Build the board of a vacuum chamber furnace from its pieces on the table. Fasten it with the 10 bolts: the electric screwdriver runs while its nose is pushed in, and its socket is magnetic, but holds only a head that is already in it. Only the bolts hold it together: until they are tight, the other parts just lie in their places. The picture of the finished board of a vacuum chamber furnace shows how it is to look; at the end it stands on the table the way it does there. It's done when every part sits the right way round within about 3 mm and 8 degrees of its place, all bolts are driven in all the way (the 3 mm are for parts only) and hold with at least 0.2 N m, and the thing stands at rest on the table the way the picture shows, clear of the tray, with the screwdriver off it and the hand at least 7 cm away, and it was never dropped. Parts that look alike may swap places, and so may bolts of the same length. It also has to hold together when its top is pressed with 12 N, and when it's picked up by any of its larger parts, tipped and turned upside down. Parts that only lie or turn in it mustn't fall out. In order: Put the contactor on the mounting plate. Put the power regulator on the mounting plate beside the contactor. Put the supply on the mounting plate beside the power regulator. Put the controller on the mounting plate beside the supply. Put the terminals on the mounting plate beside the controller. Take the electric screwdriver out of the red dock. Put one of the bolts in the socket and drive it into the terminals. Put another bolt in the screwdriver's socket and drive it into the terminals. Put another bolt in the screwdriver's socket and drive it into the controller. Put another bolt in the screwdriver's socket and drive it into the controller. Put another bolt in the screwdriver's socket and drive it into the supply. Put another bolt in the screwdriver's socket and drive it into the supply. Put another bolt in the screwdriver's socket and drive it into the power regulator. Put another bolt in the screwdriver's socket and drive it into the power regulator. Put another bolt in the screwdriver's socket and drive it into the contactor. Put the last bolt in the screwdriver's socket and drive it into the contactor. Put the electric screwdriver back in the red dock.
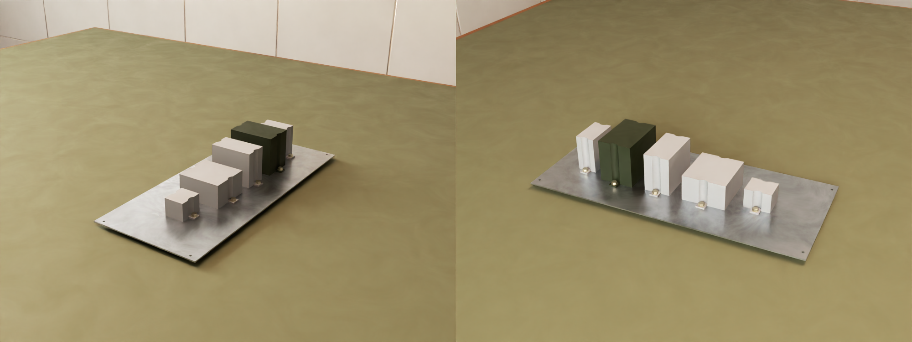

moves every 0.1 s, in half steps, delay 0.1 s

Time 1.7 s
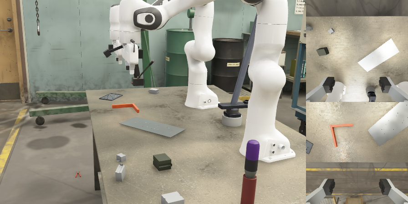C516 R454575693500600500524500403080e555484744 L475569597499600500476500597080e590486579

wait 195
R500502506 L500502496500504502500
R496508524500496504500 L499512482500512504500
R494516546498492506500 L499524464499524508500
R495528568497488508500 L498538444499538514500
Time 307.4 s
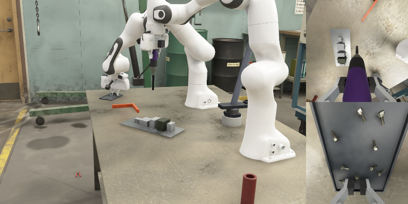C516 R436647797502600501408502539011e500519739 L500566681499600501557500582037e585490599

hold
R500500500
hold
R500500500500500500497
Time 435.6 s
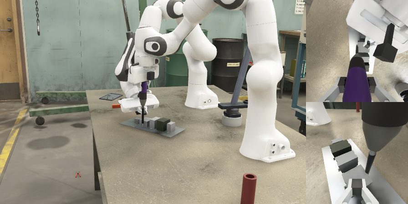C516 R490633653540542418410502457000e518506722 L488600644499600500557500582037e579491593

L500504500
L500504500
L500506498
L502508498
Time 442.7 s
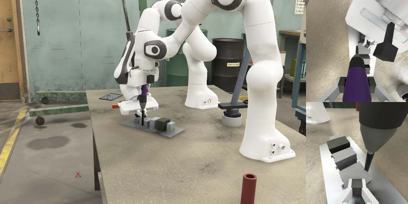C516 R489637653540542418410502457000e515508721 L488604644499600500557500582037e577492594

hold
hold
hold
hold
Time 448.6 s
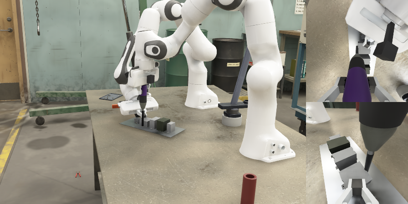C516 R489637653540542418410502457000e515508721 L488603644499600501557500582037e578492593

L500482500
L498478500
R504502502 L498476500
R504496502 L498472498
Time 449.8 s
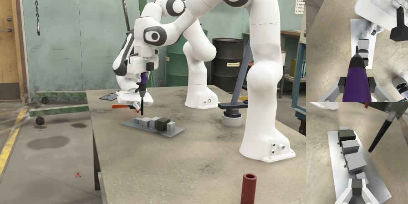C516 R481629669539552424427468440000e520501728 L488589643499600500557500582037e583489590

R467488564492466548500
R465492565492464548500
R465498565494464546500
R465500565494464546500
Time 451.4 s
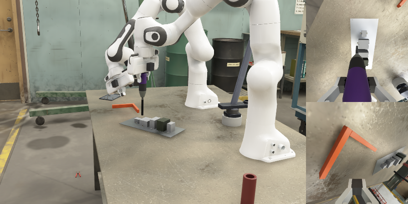C516 R455629727528585456579453460000e521497743 L488589643499600500557500582037e583489590

R478500573499452532500
R480498571502450530500
R482500571502448528500
R482502571502448526500
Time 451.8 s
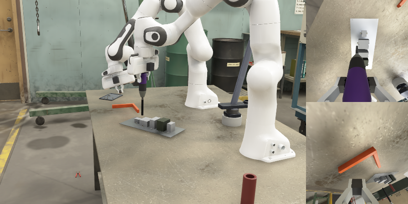C516 R451628743522591465596474495000e521497747 L488589643499600500557500582037e583489590

R484502571504448524500
R482498571504448524500
R484500571504446522500
R488502571506446521514
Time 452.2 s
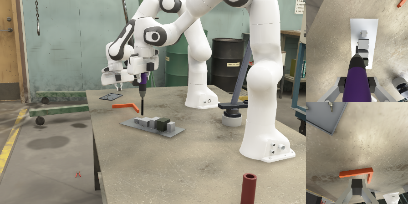C516 R447629761516596476592494539000e521497751 L488589643499600500557500582037e583489590

R489504569506446521512
R487504567507446519500
R489510567507444517500
R491514567507444517500e489510513
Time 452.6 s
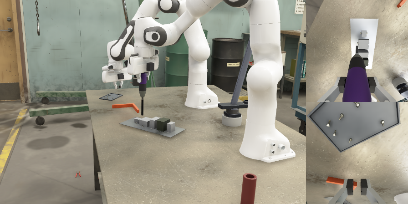C516 R444629774511598485571503570012e519498755 L488589643499600500557500582037e583489590

R494520570509444515500
R495524566509446513500
R498532556507452511500
R501536544507462509500
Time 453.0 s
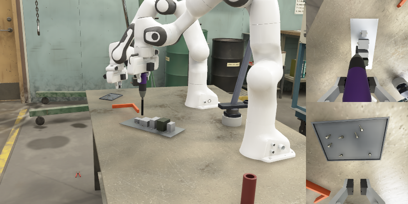C516 R443634789506600494535504593012e516501760 L488589643499600500557500582037e583489590

R500532526506476506500
R501526514504488504500
R500514504
R500506500500500500500
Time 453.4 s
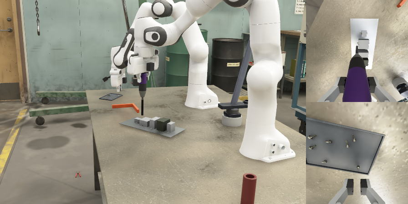C516 R443641794503600498519502598012e513505762 L488589643499600500557500582037e583489590

R500500500
hold
hold
hold
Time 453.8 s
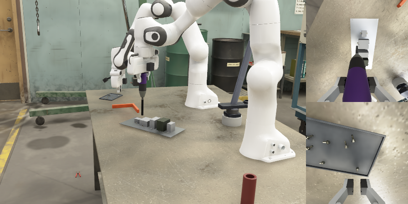C516 R443641794503600497519502598012e513505762 L488589643499600500557500582037e583489590

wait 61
L500496502
R496508502500502500500 L505486516
R492514501500504500500 L511474535
R490518501500506500500 L520460556
R488516503502506502500 L523452566
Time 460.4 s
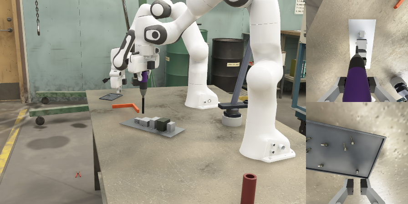C516 R442643794503600497521502598012e510507762 L489585648499600500557500582037e585488591

R494516502 L526448578
R498512500 L528446582
R500508500 L527444584
R502508498e499504514 L524444582
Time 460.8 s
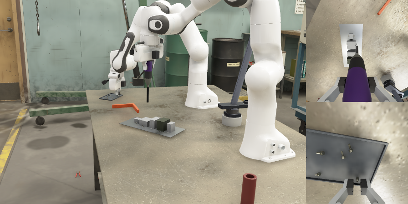C516 R441646794502600498523502597012e509509763 L496573667499600500557500582037e586489594

R500504500 L522454572
R500504502 L519466560
L513484539
R500502502 L508496523
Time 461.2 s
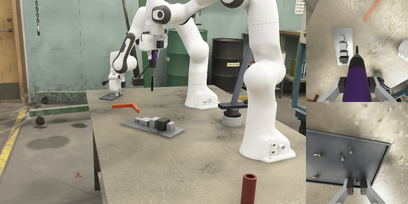C516 R441647794502600498523502597012e508509764 L501566680499600500557500582037e585490598

L501500508
hold
hold
R500500500500500500495
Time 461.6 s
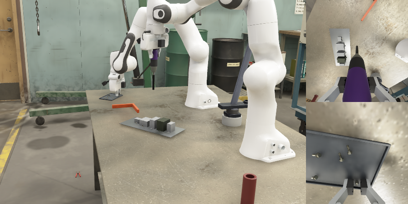C516 R441647794502600498523502597012e508509765 L501566681499600500557500582037e584490598

hold
hold
hold
hold
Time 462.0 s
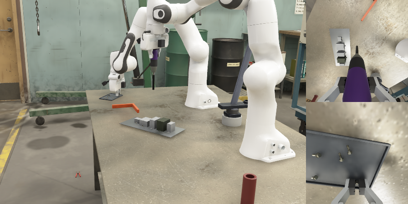C516 R441647794502600498523502597007e508509765 L501566681499600501557500582037e584490598

R494500502
R490500505
R485500507
R485500507
R490500503
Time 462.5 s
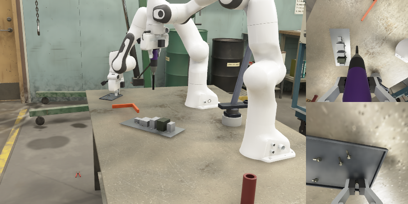C516 R438647796502600498523502597007e507510765 L501566681499600501557500582037e584490598

R496500500500500500505
R498500500
hold
hold
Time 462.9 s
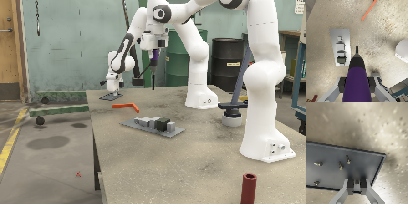C516 R437647796502600498523502597012e507511765 L501566681499600501557500582037e584490598

hold
R506500498
R512502497
R514502497
R516502495
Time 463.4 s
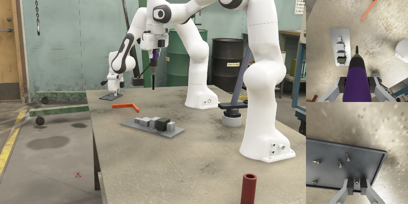C516 R440647795502600498523502597012e508510765 L501566681499600501557500582037e584490598

R512502497
R508502497
hold
hold
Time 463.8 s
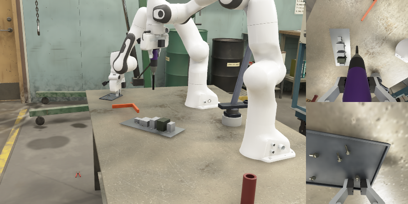C516 R441647795502600498523502597012e508509765 L501566681499600501557500582037e584490598

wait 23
R500500500500500500494
hold
hold
hold
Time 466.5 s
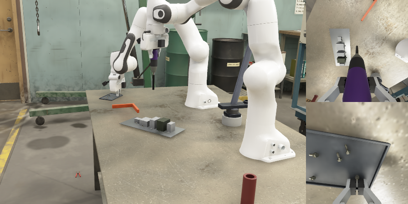C516 R441647795502600498523502597003e508509765 L501566681499600501557500582037e584490598

hold
hold
R500500500500500500496
hold
R500500500500500500504
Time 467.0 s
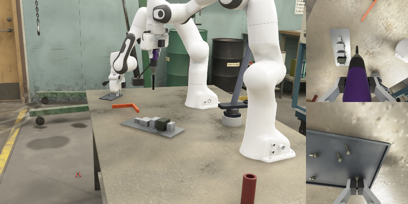C516 R441647795502600498523502597002e508509765 L501566681499600501557500582037e584490598

hold
hold
hold
hold
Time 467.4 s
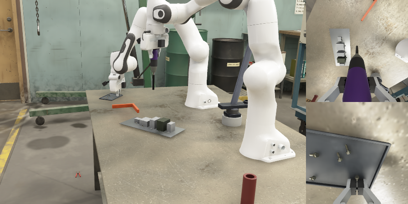C516 R441647795502600498523502597003e508509765 L501566681499600501557500582037e584490598

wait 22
R500500500500500500495
hold
hold
hold
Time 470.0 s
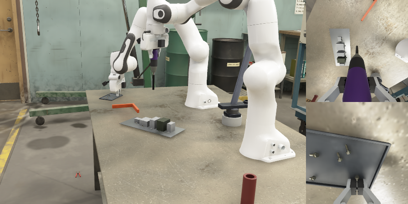C516 R441647795502600498523502597002e508509765 L501566681499600501557500582037e584490598

hold
hold
R500500500500500500514
R500500500500500500507
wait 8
R500500500500500500503
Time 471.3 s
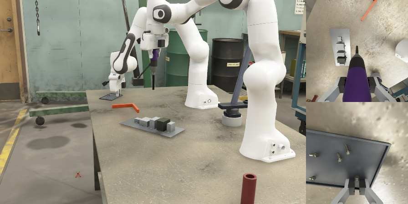C516 R441647795502600498523502597008e508509765 L501566681499600501557500582037e584490598

R500500500500500500503
R500500500500500500497
hold
hold
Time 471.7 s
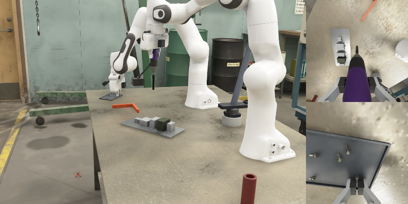C516 R441647795502600498523502597003e508509765 L501566681499600501557500582037e584490598

R500500500500500500497
hold
hold
R500500500500500500514
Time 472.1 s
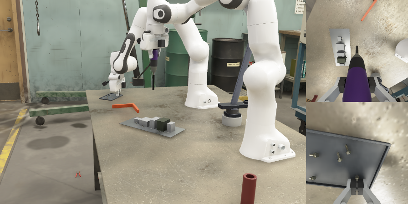C516 R441647795502600498523502597002e508509765 L501566681499600501557500582037e584490598

R500500500500500500504
hold
hold
hold
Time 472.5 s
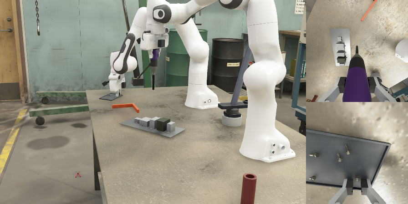C516 R441647795502600498523502597003e508509765 L501566681499600501557500582037e584490598

hold
hold
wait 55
R500492500
R500482498500502500500
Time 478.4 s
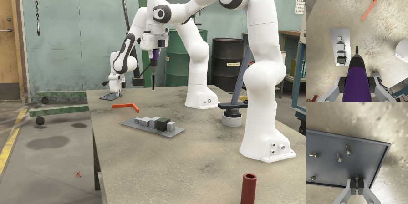C516 R441647795502600498523502597003e509509765 L501566681499600501557500582037e584490598

R500468494498508498500
R503458490496518494500
R505448484493532489500
R506444478491542485500
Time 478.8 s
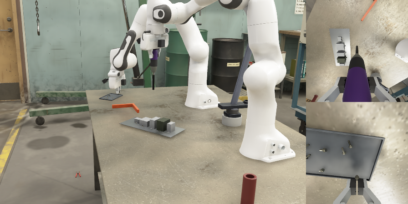C516 R442640793504600496533503594003e513504763 L501566681499600500557500582037e584490598

R506444470491550481500
R509446465490552479500
R511450459492554477500
R512456455492554475500
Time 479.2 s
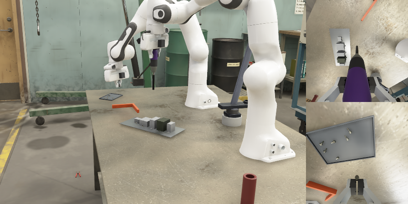C516 R443628787514598485566502575003e519499759 L501566681499600500557500582037e584490598

R514464449492552473500
R516468447494552473500
R517474439496550472500
R517482439496550470500
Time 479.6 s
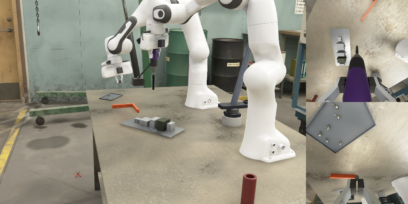C516 R447620774525593473591487539003e522496757 L501566681499600500557500582037e584490598

R519492437496548470500
R523496436497548468500
R525498434497548468500
R525500436499546466500
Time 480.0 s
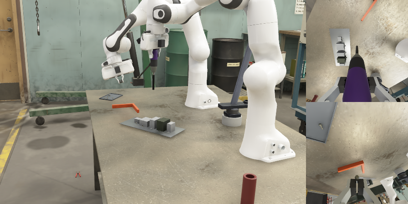C516 R451618761533586462594468508003e522496755 L501566681499600500557500582037e584490598

R527500438501546464500
R527500440501544462500
R527498440501542462500
R529496440501542460500
